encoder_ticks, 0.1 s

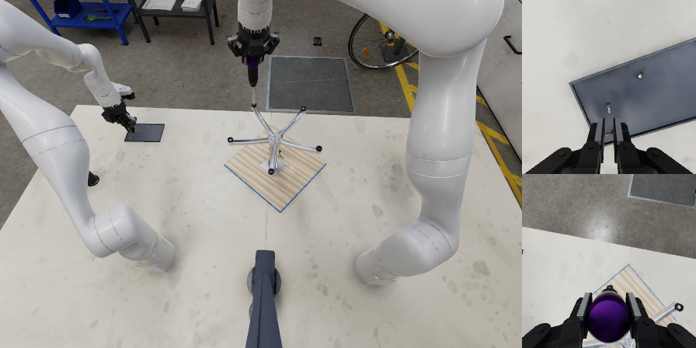R joints 29 33 -33 57 32 79 134, 543 62 1143, 36 8 -93, 19 -98 -1, 36. L joints -34 49 -12 83 12 49 35, 549 579 807, 0 0 -100, -29 -96 0, 9. Camera -93 4 1570, 51 3 -86, 6 -100 0
2377,2421,1675,2692,2414,2943,3573,36,1664,2608,1915,2994,2180,2603,2450,9

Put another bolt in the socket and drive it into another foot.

2377,2421,1675,2694,2415,2942,3573,27,1664,2608,1915,2995,2180,2603,2450,10
